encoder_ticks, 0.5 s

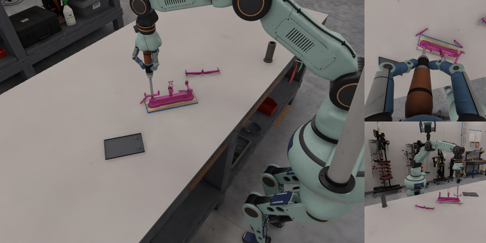R joints -14 44 54 -3 71 155, 621 156 214, 2 -1 -100, -77 -64 -1, 22, tips 0 -25 144, 14 7 142, -14 7 142. Torso joints 253. Base. Camera -13 787 836, 42 -55 -73, -80 -60 -1
1885,2553,2663,2012,2861,3814,22,0,-25,144,14,7,142,-14,7,142,253,0,0,2048

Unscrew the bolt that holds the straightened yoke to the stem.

1886,2557,2659,2012,2860,3813,7,0,4,128,-7,-11,125,4,-9,127,253,0,0,2048
